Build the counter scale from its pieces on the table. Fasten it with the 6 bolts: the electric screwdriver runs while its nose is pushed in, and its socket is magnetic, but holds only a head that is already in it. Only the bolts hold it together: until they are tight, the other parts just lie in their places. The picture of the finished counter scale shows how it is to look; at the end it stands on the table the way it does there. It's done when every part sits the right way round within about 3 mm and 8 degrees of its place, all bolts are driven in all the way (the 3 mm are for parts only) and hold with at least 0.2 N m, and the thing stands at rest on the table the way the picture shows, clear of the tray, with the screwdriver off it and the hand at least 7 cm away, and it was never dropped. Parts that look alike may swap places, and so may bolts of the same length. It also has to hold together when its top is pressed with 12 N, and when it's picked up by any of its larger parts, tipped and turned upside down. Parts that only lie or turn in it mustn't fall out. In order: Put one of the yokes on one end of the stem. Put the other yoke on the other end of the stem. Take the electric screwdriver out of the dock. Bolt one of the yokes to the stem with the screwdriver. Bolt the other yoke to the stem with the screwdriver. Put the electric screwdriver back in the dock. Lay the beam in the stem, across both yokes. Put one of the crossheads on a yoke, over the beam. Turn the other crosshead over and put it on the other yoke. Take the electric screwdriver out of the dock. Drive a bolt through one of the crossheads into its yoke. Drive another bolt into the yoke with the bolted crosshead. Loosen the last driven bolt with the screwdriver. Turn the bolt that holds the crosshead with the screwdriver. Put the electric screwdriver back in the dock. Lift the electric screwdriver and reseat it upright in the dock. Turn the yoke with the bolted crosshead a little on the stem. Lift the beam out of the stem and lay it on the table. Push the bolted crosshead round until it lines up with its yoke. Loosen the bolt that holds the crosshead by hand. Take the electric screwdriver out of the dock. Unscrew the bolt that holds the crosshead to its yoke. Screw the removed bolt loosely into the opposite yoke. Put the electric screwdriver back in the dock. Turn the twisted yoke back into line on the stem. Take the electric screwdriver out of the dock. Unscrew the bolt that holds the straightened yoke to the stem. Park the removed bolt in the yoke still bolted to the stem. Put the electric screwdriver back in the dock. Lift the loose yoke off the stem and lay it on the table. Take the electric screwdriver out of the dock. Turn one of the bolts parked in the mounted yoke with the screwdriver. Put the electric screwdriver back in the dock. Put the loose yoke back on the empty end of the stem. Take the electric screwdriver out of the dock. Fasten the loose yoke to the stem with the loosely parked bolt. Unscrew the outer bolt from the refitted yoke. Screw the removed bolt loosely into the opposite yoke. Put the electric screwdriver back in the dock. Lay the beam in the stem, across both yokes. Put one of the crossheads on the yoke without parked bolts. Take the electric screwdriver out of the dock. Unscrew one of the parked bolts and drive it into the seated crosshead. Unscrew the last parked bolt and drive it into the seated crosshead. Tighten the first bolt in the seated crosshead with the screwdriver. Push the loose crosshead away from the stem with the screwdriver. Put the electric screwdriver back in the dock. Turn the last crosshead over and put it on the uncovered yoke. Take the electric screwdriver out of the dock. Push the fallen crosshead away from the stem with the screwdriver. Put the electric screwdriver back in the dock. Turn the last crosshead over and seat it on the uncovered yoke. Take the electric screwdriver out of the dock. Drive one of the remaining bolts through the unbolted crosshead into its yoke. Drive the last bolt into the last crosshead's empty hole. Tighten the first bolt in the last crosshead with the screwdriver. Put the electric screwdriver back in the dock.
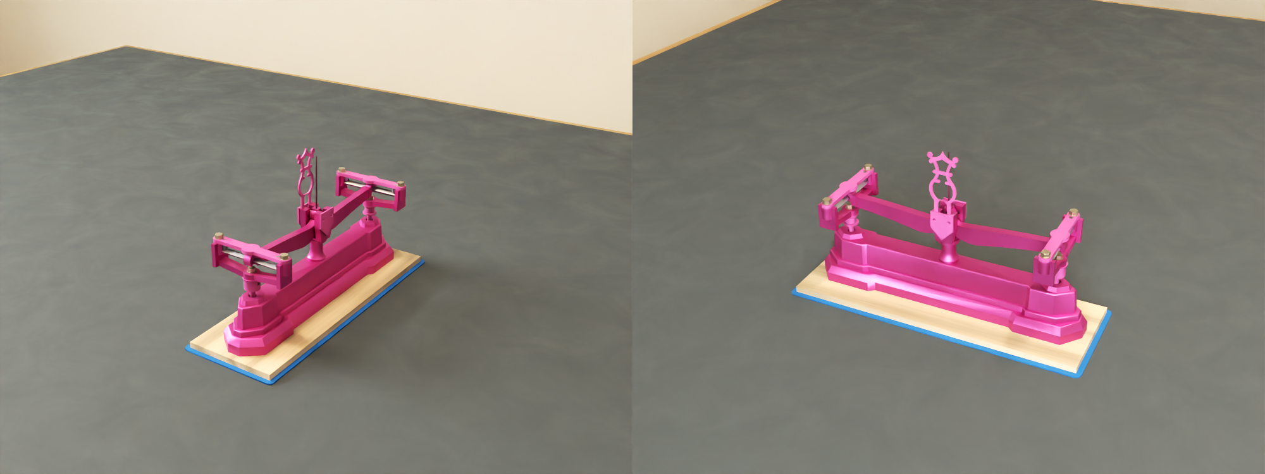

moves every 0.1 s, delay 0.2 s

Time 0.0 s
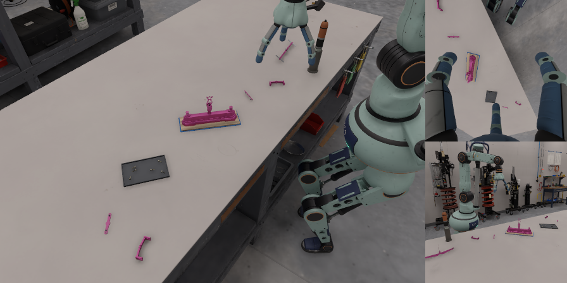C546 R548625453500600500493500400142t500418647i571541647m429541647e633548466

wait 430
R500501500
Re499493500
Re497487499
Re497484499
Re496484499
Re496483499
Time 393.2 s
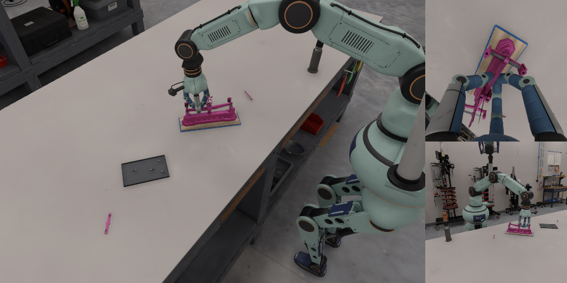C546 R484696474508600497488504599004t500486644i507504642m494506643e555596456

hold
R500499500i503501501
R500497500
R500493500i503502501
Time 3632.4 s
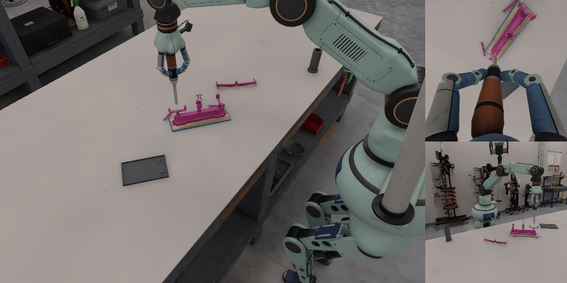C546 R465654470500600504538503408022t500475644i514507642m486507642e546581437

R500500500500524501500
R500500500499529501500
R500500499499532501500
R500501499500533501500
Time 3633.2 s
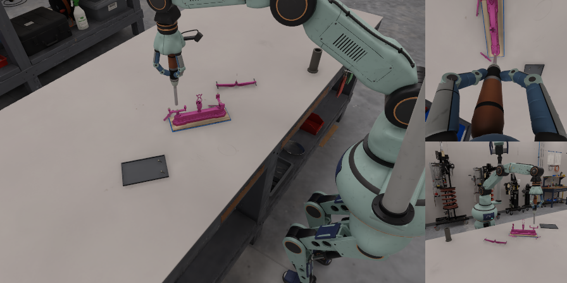C546 R465654470499600503459503409022t500475644i514507642m486507642e546581437

R499501500499533502500
R500500500500533502500
R500500499499533501500
R500500500499533501500
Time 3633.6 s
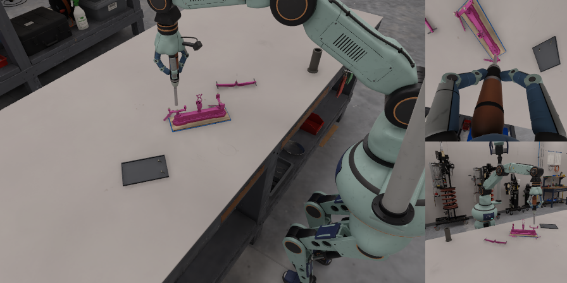C546 R465655470499600503420501440022t500475644i514507642m486507642e546581437

R500501501499532501500
R500500501499532501500
R500500500500533501500
R500500500500533501500
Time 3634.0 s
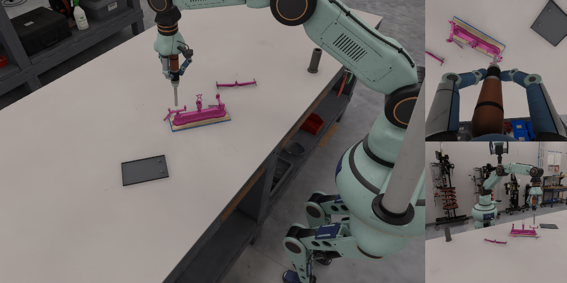C546 R464656470499600502401499486022t500475644i514507642m486507642e546582438

R500500500499533502500
R501501501499533502500
R501501501499533501500
R500500501499533501500
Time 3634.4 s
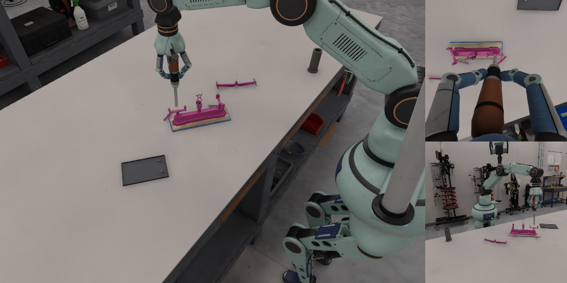C546 R464656470498600502407497536022t500475644i514507642m486507642e547581438

R500500501499533501500
R501500501499532501500
R501501501499532501500
R501501501499533501500
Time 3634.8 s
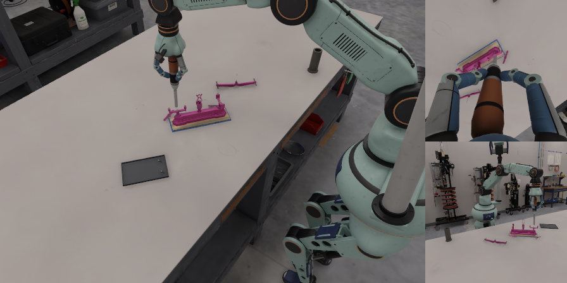C546 R465657470498600502436497577022t500475644i514507642m486507642e547581438

R501501501499533501500
R501500501499533501500
R501500501499533501500
R501500501499533501500
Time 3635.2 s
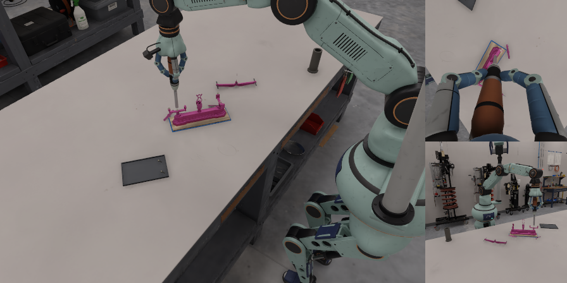C546 R465657471498600502475497597022t500475644i514507642m486507642e547581438

R501500501499532501500
R501501501499533501500
R501501500499533501500
R501500500499532501500
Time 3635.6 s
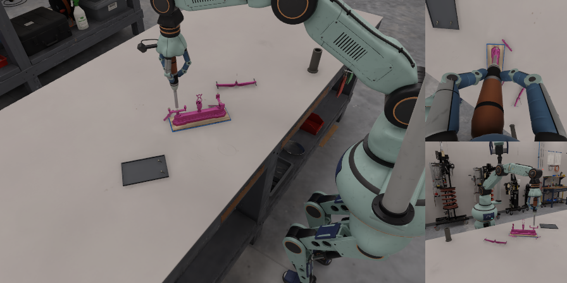C546 R465658471497600502531499595022t500475644i514507642m486507642e547581439

R501500500499533501500
R501500500498533501500
R501500501498533501500
R502501501499533501500
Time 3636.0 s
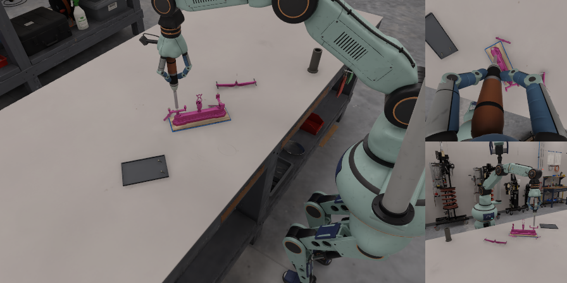C546 R466659471497600502573501568022t500475644i514507642m486507642e547580439

R502501500499531501500
R501500500499527501500
R500499500499522500500
R500500499499515500500
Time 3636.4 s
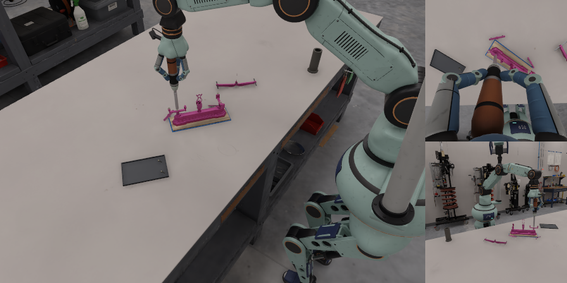C546 R466659472496600501596503526022t500475644i514507642m486507642e548580439

R500500499500509500500
hold
hold
hold
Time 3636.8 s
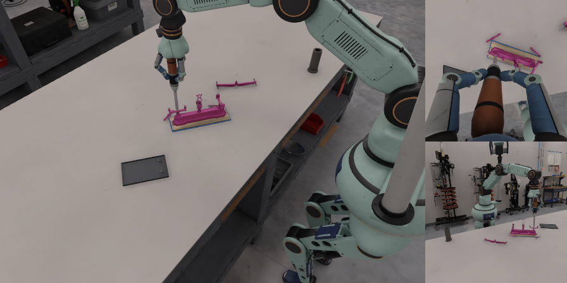C546 R466660472497600502600503506022t500475644i514507642m486507642e548580439

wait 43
R500500500
R500501500
R500502500
R500503500
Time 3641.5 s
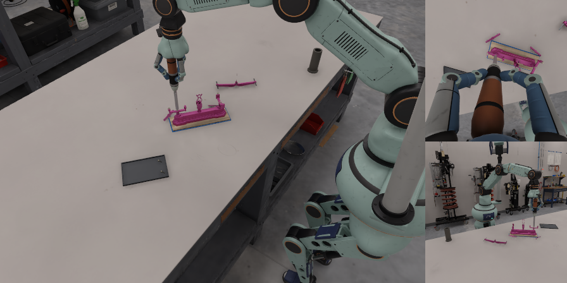C546 R466660472497600502600503506022t500475644i514507642m486507642e548580439

R500503500
R500499500m520483484
Rt500528485
hold
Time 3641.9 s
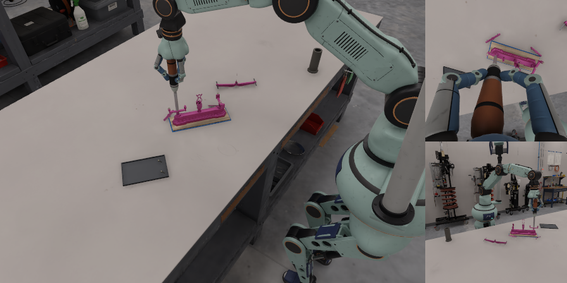C546 R466660472497600502600503506022t500475644i514507642m486507642e547580439

hold
hold
hold
hold
hold
Rt500528484
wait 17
R501499500
R501498501
R500497501
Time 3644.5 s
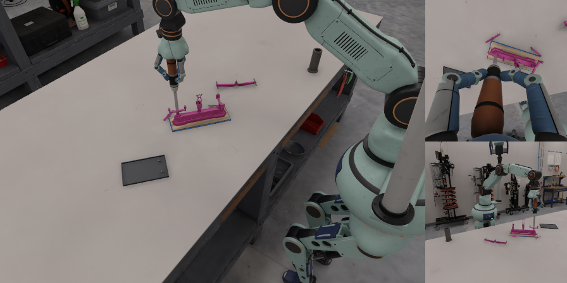C546 R466660472497600502600503506022t500475644i514507642m486507642e548580439

hold
R500499500
R501501500
R501502500
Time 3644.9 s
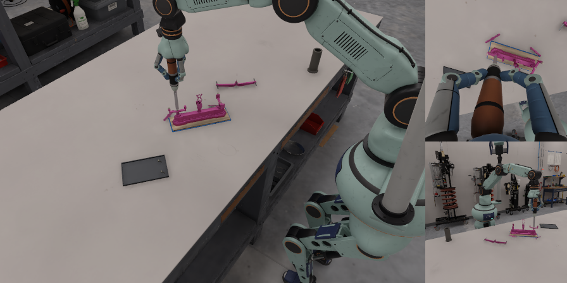C546 R466660472497600502600503506022t500475644i514507642m486507642e548580439

R500502500
R500503500
R500499500t500528485
hold
Rt500528484
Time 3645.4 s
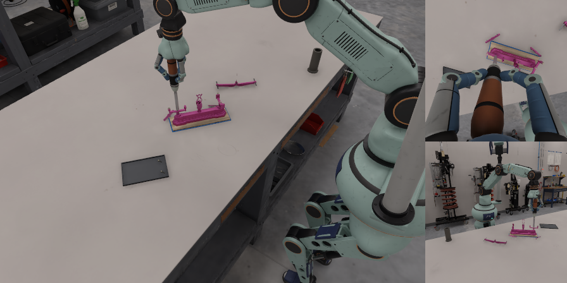C546 R466661472497600502600503506022t500475644i514507642m486507642e548580439

hold
hold
hold
hold
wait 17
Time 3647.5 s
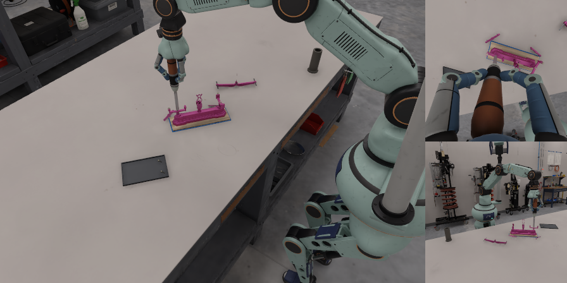C546 R466660472497600502600503506022t500475644i514507642m486507642e548580439

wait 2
R500499500
R500498500
R500497500
R499497500
R499499500
R500501500
R500502500
